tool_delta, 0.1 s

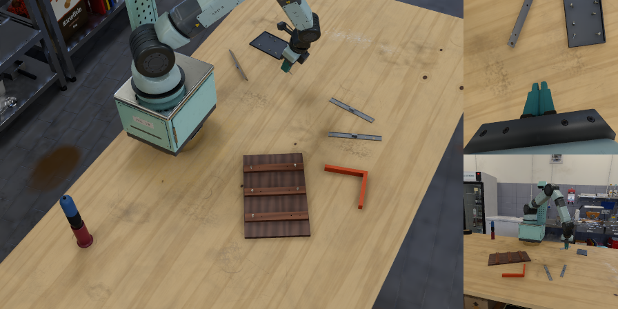R 104 1384 1540, -29 93 23, 62 -1 79, 5. Camera 1465, -5 77 64, 100 6 0

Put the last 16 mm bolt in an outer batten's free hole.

R465465479493510517499
